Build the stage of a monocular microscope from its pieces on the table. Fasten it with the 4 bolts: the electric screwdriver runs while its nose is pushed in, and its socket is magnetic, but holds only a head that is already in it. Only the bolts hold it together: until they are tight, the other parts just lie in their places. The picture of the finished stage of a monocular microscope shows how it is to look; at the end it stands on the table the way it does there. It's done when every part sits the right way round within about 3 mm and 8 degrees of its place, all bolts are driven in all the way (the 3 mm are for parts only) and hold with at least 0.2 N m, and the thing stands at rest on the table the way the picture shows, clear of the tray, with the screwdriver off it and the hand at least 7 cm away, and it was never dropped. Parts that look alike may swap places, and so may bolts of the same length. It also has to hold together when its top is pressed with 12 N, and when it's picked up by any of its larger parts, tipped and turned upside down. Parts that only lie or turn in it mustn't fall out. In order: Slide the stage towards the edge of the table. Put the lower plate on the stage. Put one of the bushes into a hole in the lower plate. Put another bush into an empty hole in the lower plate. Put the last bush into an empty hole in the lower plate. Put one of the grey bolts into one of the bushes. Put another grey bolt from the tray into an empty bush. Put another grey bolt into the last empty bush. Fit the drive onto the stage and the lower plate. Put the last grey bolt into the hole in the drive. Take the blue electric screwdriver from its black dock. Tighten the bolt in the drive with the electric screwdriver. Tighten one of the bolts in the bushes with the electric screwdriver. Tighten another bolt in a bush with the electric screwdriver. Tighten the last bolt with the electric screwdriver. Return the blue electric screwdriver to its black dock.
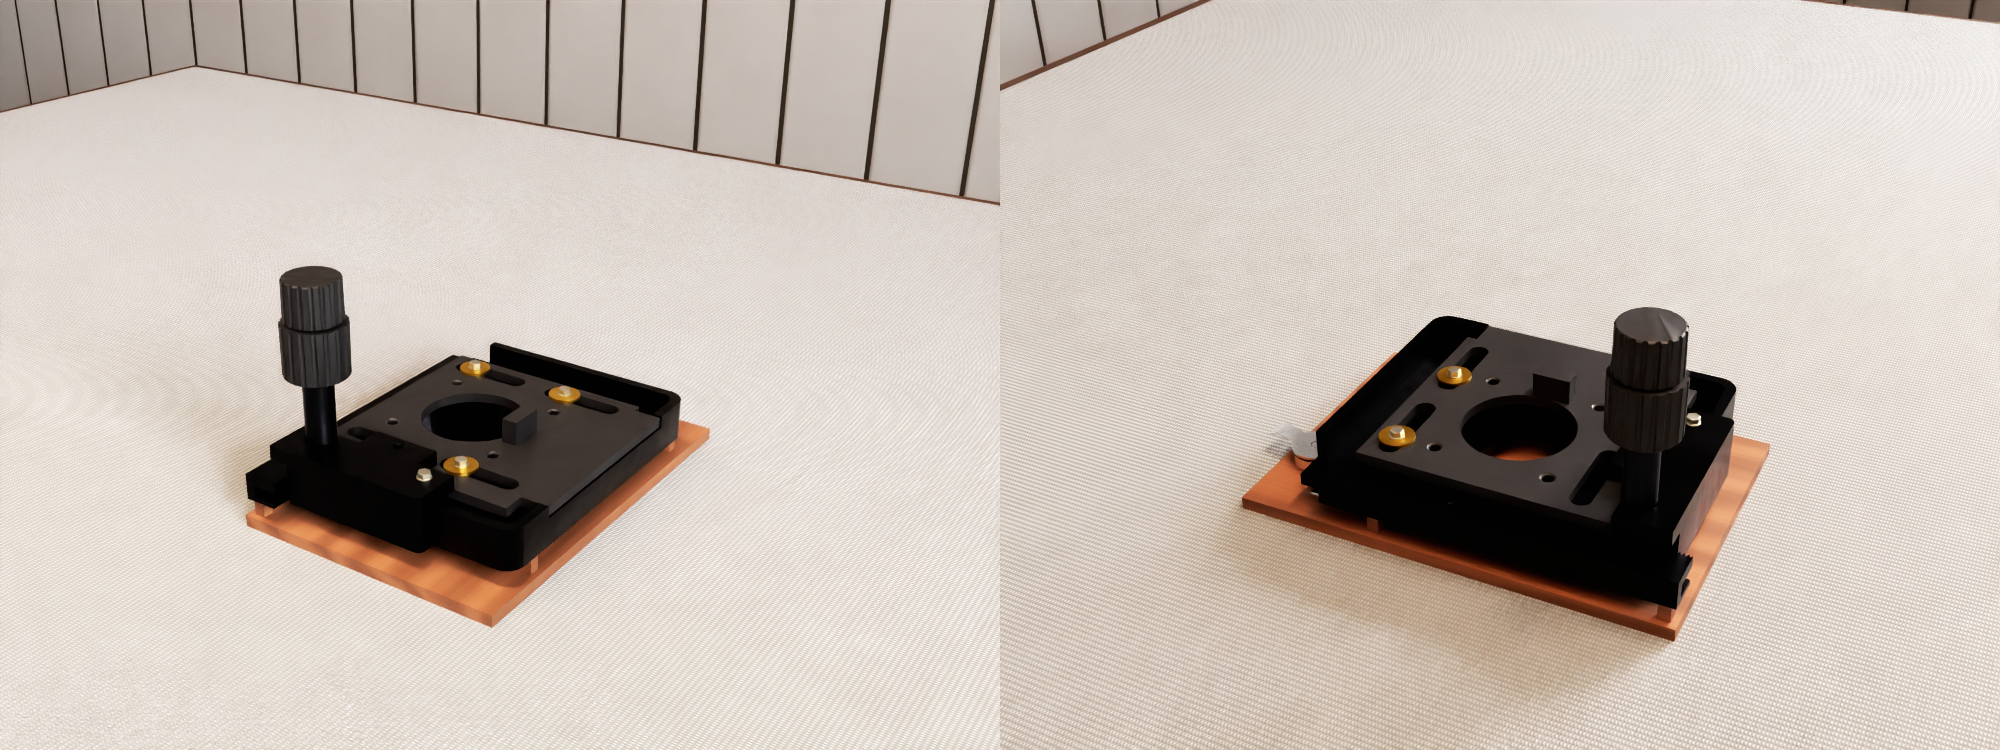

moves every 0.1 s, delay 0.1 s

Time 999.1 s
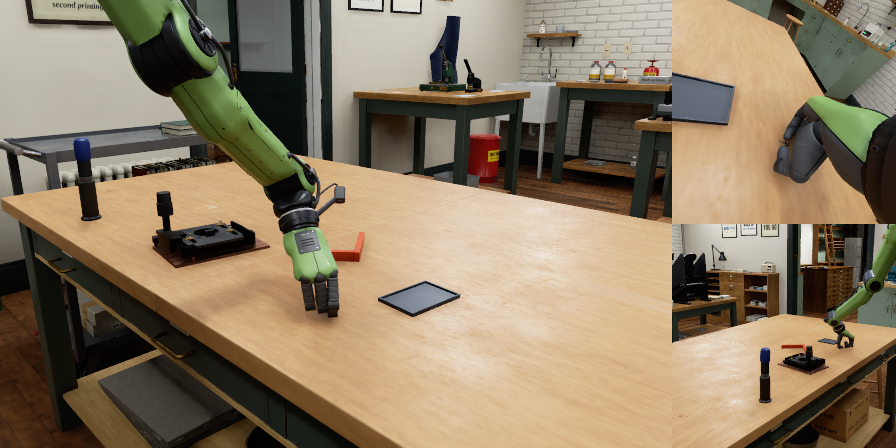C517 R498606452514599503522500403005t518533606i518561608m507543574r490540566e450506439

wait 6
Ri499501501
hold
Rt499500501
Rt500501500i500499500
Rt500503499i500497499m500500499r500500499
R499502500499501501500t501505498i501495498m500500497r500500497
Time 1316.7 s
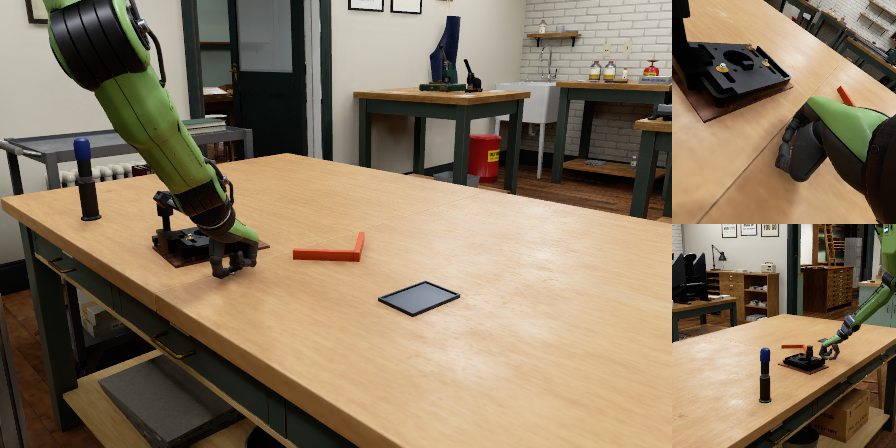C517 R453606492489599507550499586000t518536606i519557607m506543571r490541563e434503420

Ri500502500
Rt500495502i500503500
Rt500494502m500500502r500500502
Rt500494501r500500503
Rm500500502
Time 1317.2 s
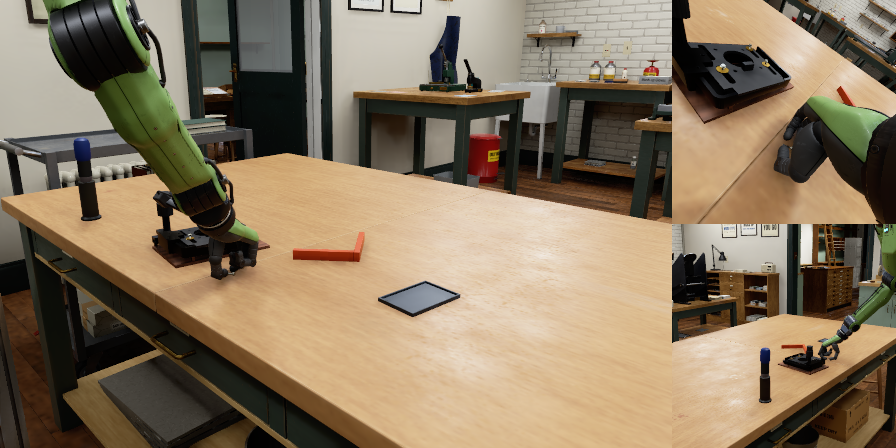C517 R453605492488599507550499586005t517532606i518561607m506543572r490540564e434503420

Rt500497500m500500502
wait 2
Rt500499500
hold
Rt500501500m500500499r500500499
Rm500500498
Rr500500498
Ri500499500
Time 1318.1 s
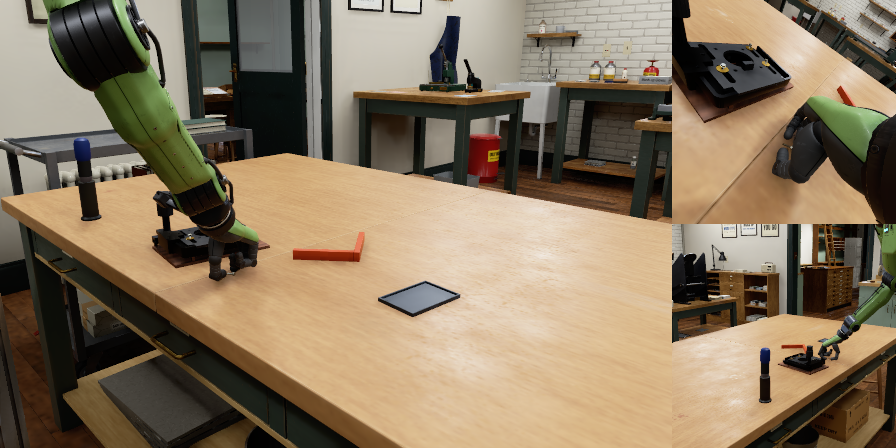C517 R453606492488599507550500586007t518530606i518562607m506543572r490541564e434503420

Rm500500499
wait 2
R500499500
R500497500
R501495499t500502501i499501501m500500502r500500503
R502493499
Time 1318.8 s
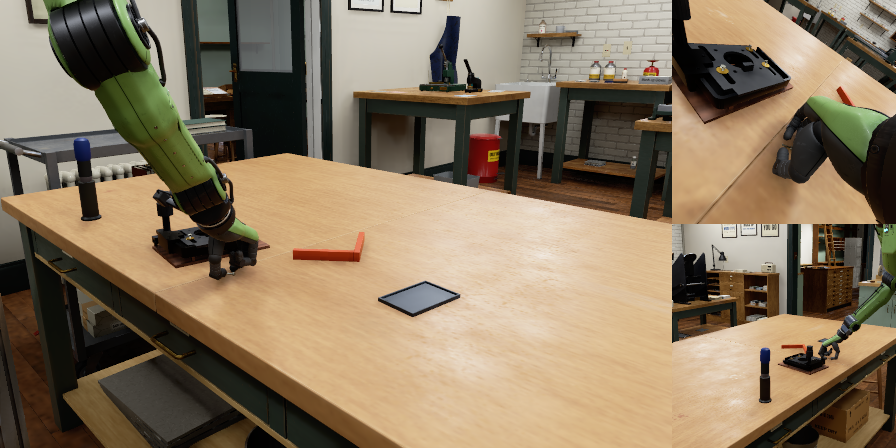C517 R453604492488599507550500586006t518531607i518561608m506543572r490540565e435503419

R503492499t500501500m500500502
R504494498
R504496498m500500501
R502497499
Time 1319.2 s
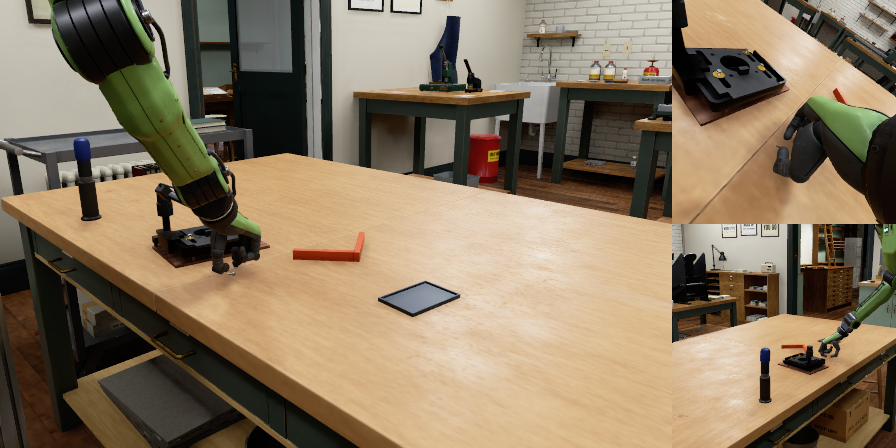C517 R455602491488599507550500586006t517532606i518562608m506543574r490541566e437501417

R501498499
hold
hold
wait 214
R500498500
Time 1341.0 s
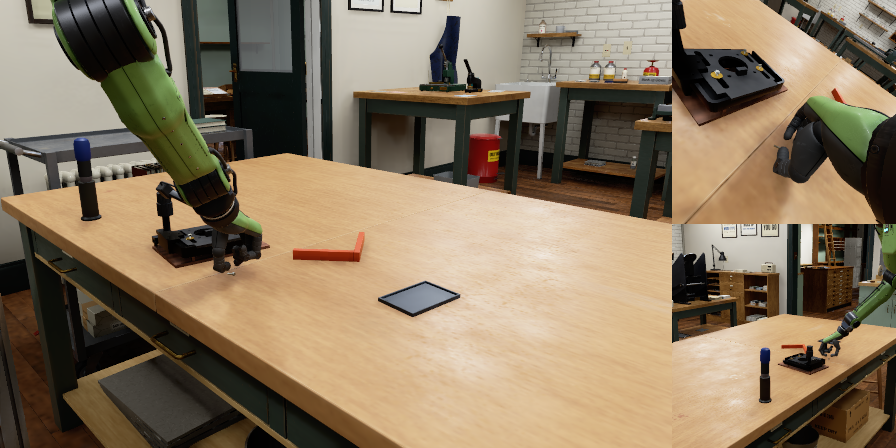C517 R455602491488599507550500586006t517532606i518562608m506543574r490541566e438500417

R500494500
R500490500
R500488500
R500488500500499500500
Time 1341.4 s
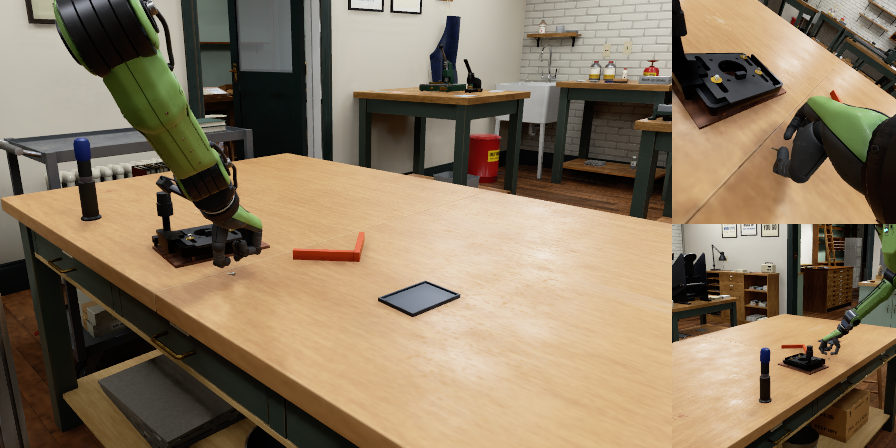C517 R455598491488599507550500587006t517532606i518562608m506543574r490541566e440498415

R500491500
R500495500
hold
hold
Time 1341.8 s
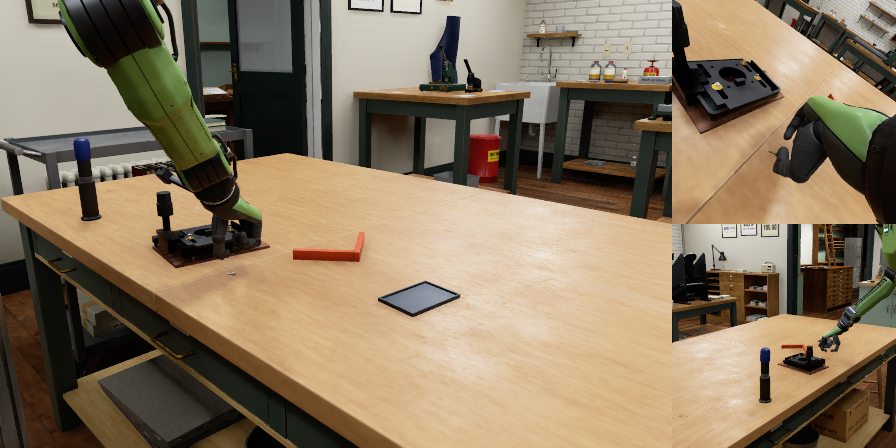C517 R455595491488599507549500587006t517532606i518562608m506543574r490541566e441497414

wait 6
Rt500501499i500499501
Rt500504495i499495508
Rt502510487i499490514
Rt503511480i499491515
Rt503508481i500491507
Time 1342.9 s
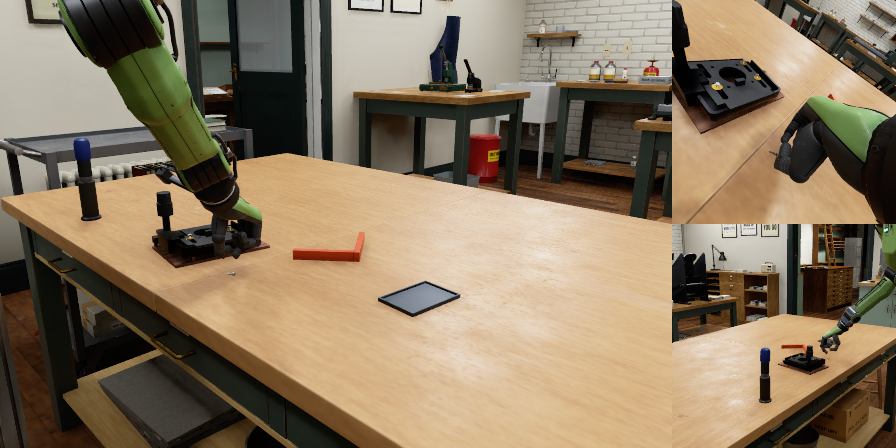C517 R455595491488599507549500587000t519541594i516556624m506543574r490541566e441497414

Rt502504487i501492501
hold
Rt500500497
hold
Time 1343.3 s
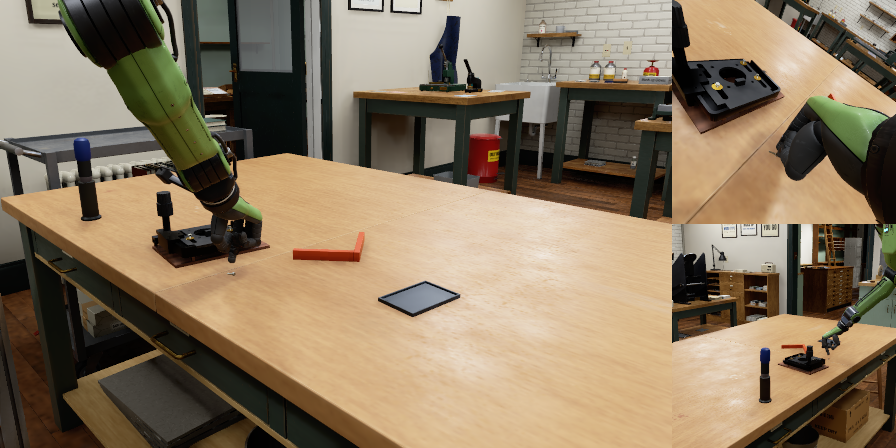C517 R455595491488599507549500587000t521544580i517548624m506543574r490541566e441497414

hold
Ri500499500
hold
Ri499500500
Ri500501500
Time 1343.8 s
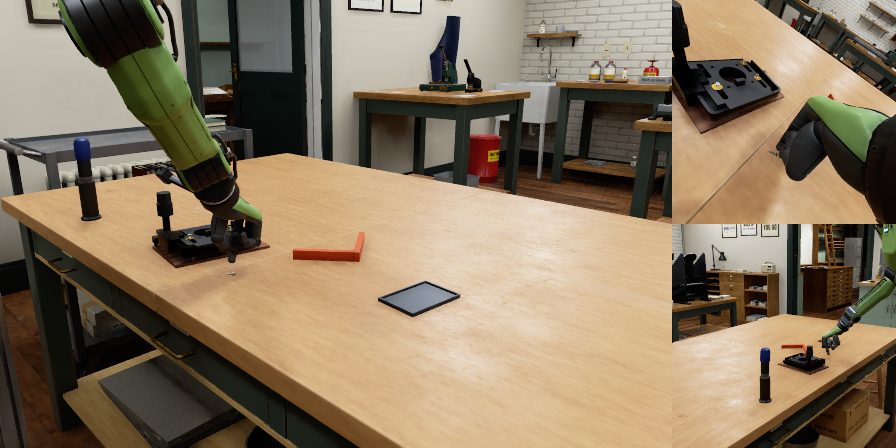C517 R455595491488599507549500587000t521544580i517547624m506543574r490541566e441497414

hold
Ri500501500
hold
Ri500502501
Ri500502501
hold
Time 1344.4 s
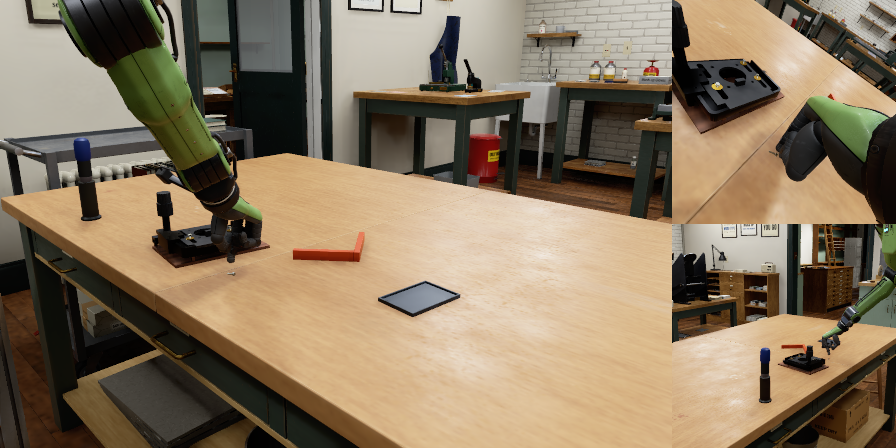C517 R455595491488599507549500587000t521544580i518546624m506543574r490541566e441497414

hold
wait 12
R499499500
R500494500
R501488500500499500500
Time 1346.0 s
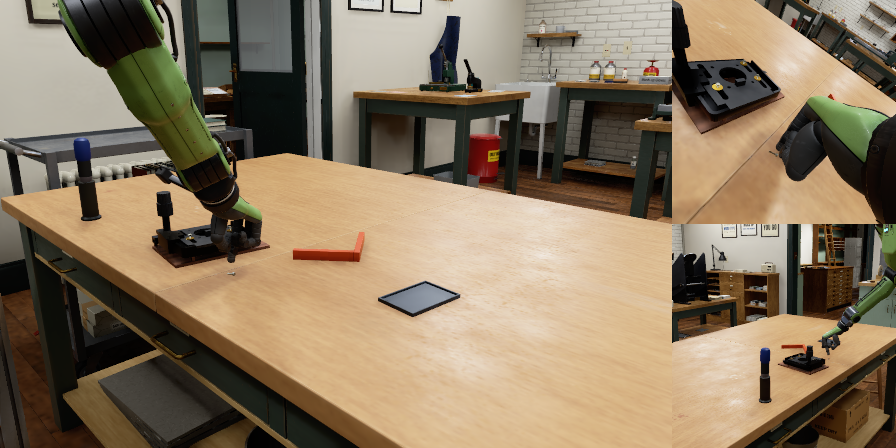C517 R455594491488599507549500587000t521544580i518547624m506543574r490541566e441496413

R501483499500498500500
R500480499500497500500
R499483499
R498488500
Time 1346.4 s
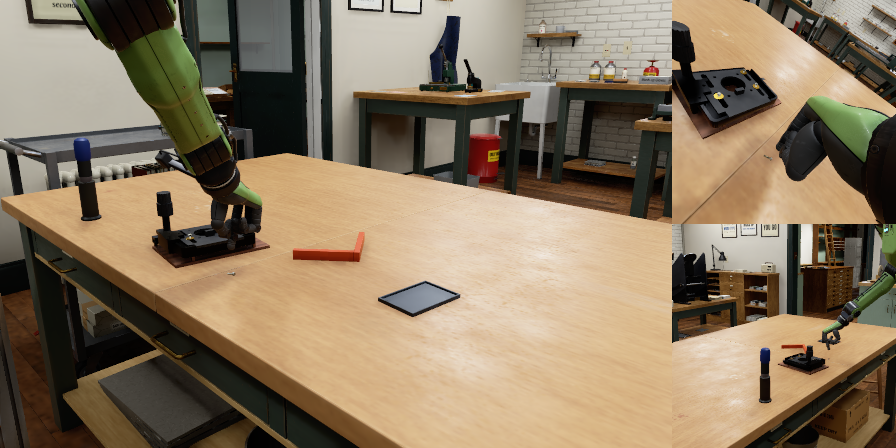C517 R455587491488599507547500588000t521544580i518547624m506543574r490541566e447491410

R498494500500499500500
hold
R500499500
hold
hold
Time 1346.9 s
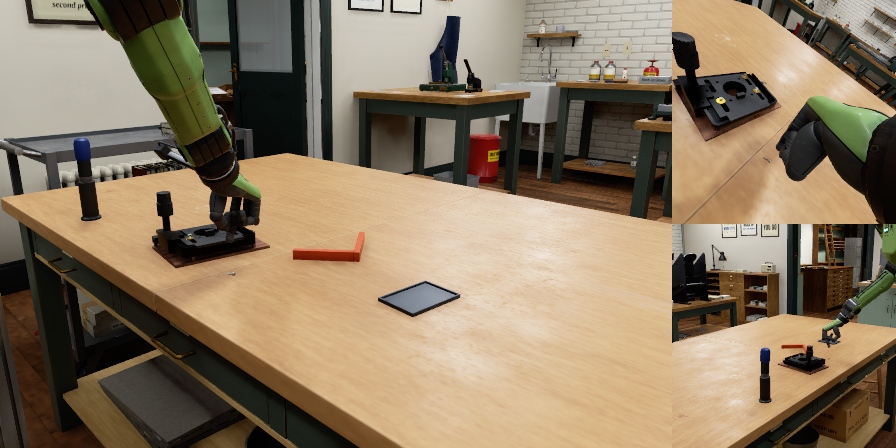C517 R455585491488599506546500589000t521544580i518547624m506543574r490541566e448490410

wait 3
B500500502
R498500503 B500500513
R493500509501498499500 B500500531
R487499516502496497500 B500500547
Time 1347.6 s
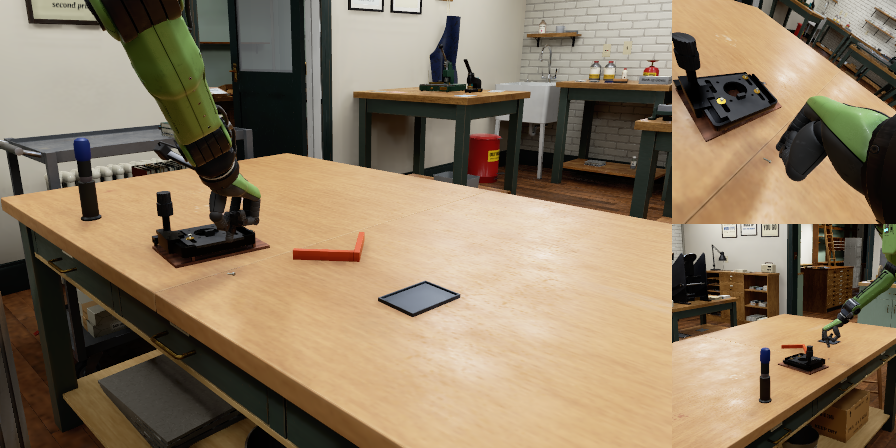C517 R452586496488599507541499591000t521544580i518547624m506543574r490541566e448491414

R484498518502495497500 B500500553
R487499512501497498500 B500500549
R497499502 B500500535
R508500492499502501500
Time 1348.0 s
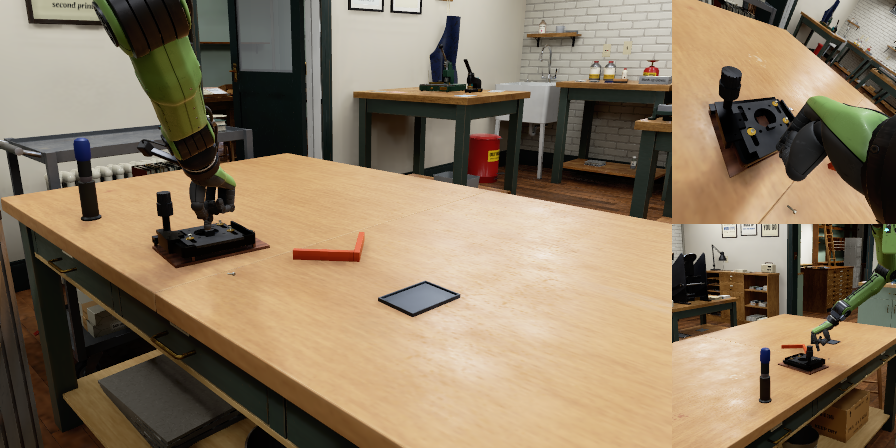C517 R437585513490599506524496597000t521544580i518547624m506543574r490541566e446494427

R517501485498504503500
R517501485498504503500
R512501490499503502500
R505501496
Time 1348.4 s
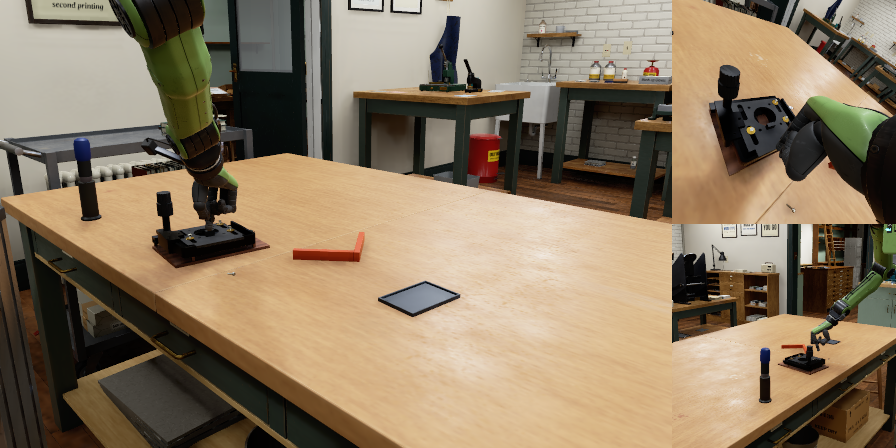C517 R443585508487599505528499596000t521544580i518547624m506543574r490541566e451490426

hold
hold
hold
hold
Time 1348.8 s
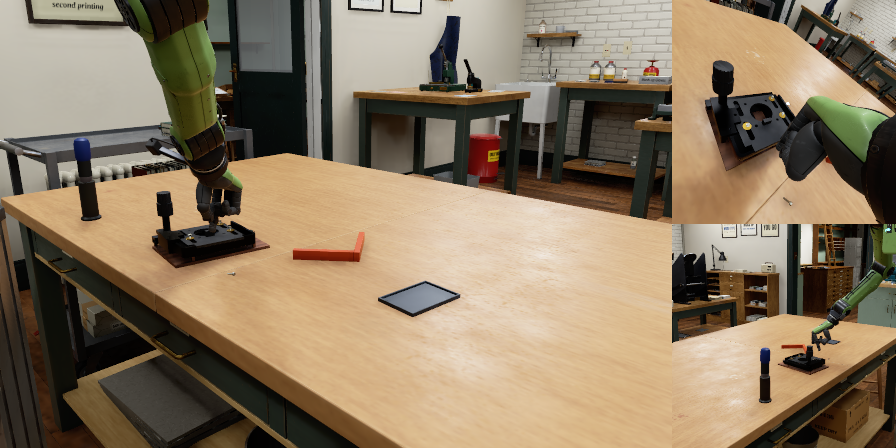C517 R444586507487599505529500596000t521544580i518547624m506543574r490541566e451490426

hold
hold
hold
hold
hold
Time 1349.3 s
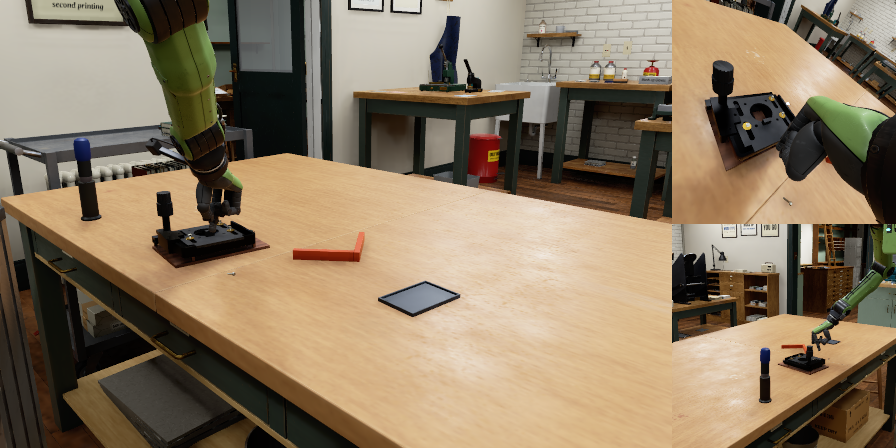C517 R444586507487599505529500596000t521544580i518547624m506543574r490541566e451490426

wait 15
R499499500500499500500
R493496502501497499500
R486493503502493499500
R476494502504489497500
R468497501505486496500
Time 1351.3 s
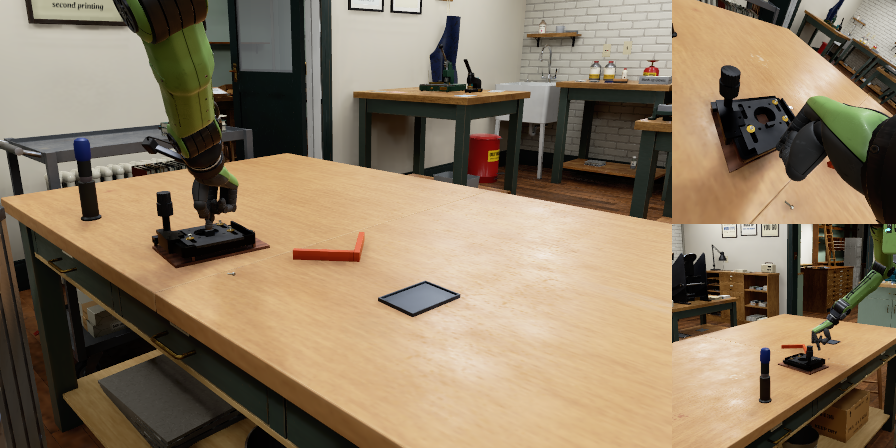C517 R440584508488599506522497597000t521544580i518547624m506543574r490541566e449490425

R464501501506485495500
R463505503507486494500
R462510508507488493500
R463513511506490493500
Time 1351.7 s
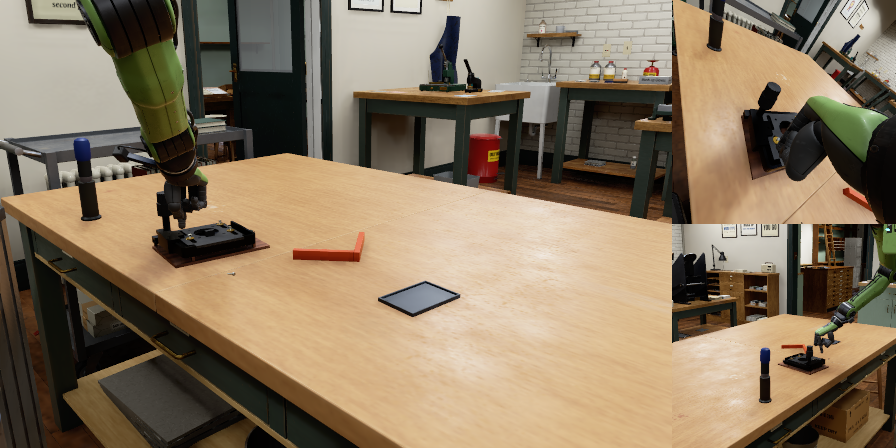C517 R425585510494599513501487599000t521544580i518547624m506543574r490541566e436498422

R473513509504494495500
R486511504
R496508500
R499505499500500500500
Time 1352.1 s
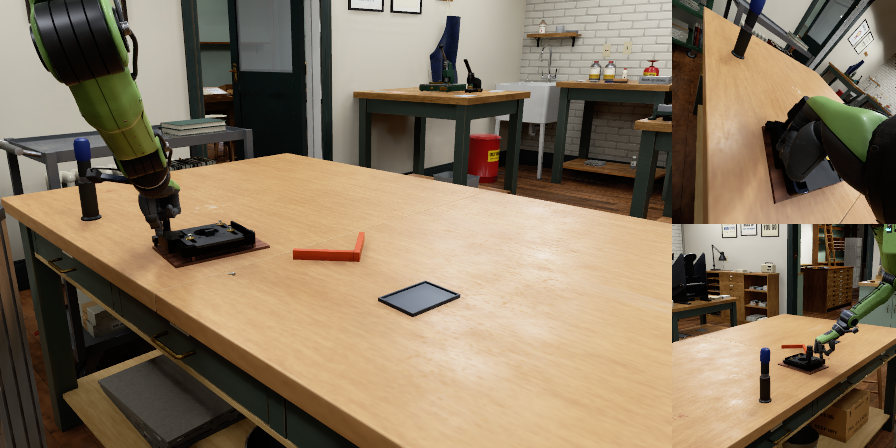C517 R415591513499598518493482598000t521544580i518547624m506543574r490541566e427503423

hold
hold
hold
hold
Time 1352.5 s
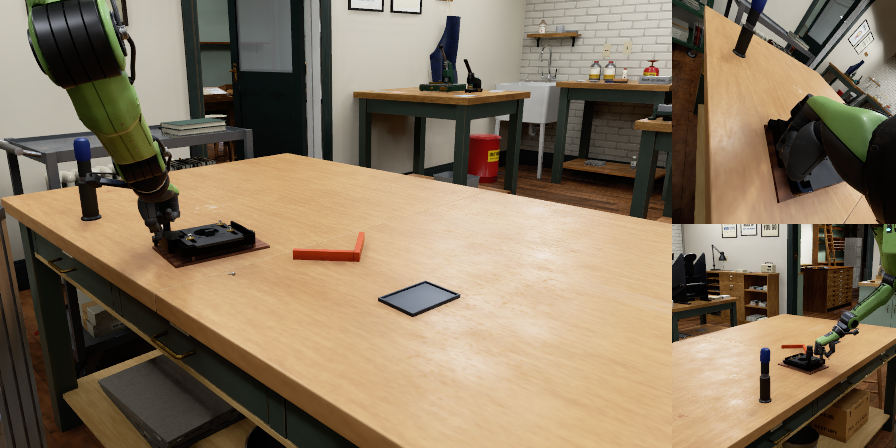C517 R415591513499598518493482598000t521544580i518547624m506543574r490541566e427503423

hold
hold
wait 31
R500501500
R501504500
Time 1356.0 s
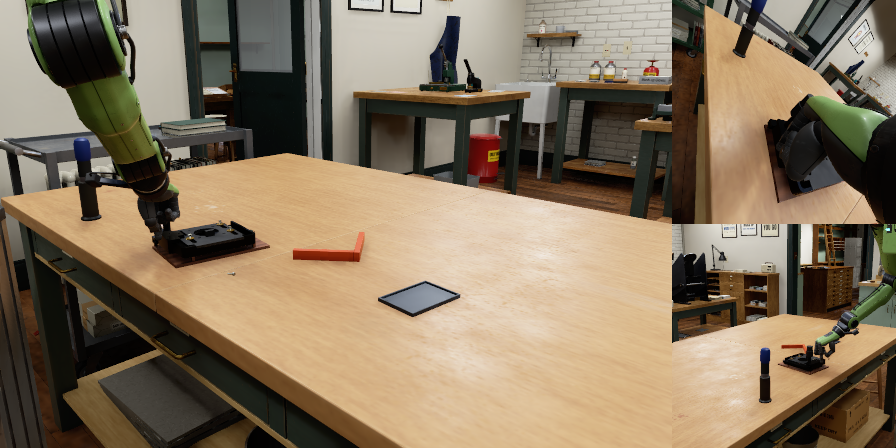C517 R415591513499598518493482598000t521544580i518547624m506543574r490541566e427503423

R501505501
R501505501
R501503501
R502501501
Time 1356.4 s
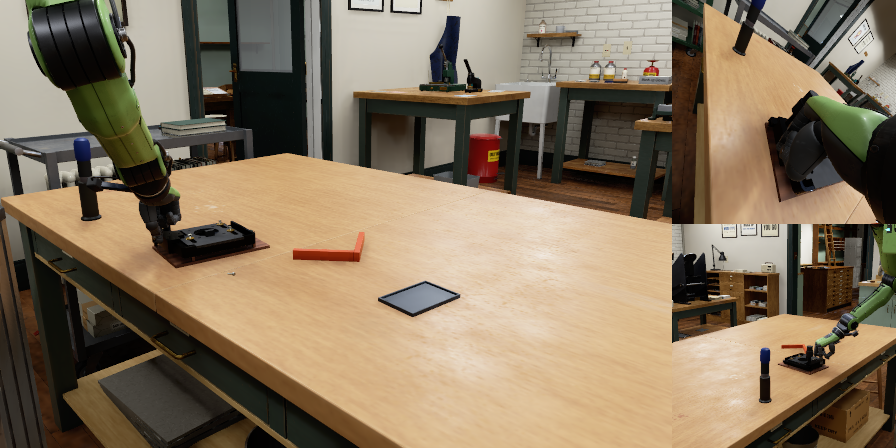C517 R416593513499598518493482598000t521544580i518547624m506543574r490541566e426504424

R502499501500500500500
hold
R501500501
hold
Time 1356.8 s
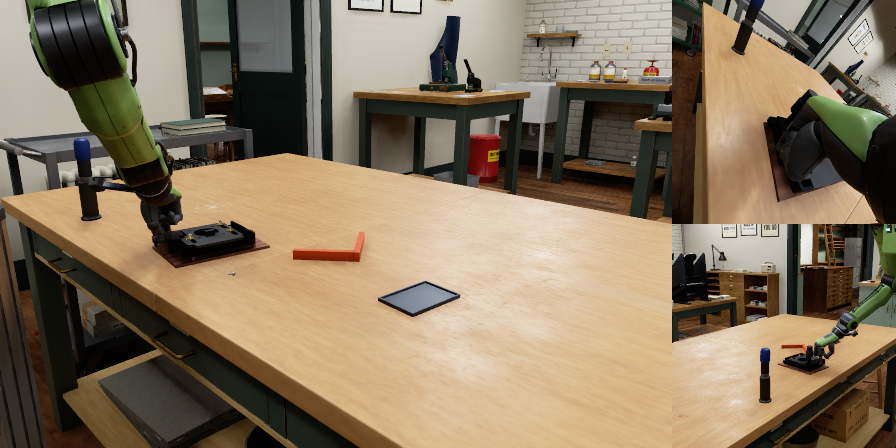C517 R417593514499598518493482598000t521544580i518547624m506543574r490541566e427504425

R501500501
Ri499501500
R501500501
R501500501
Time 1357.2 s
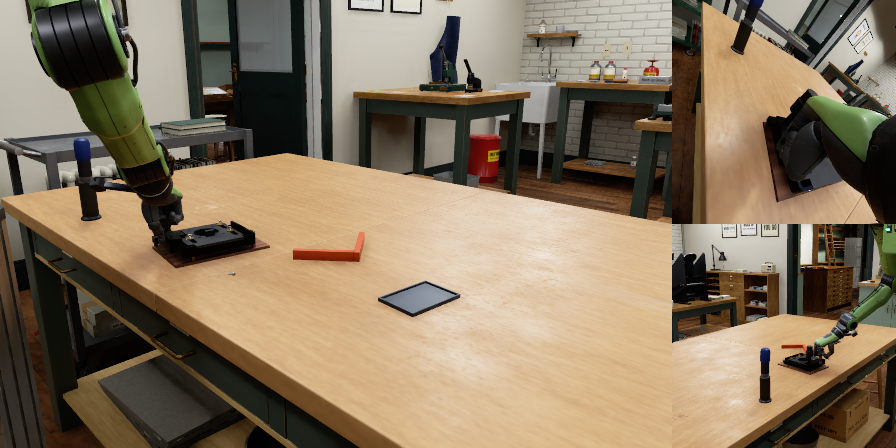C517 R417593514499598518493482598000t521544580i517546624m506543574r490541566e427504425

R501500501500500500500
Ri500502501
hold
hold
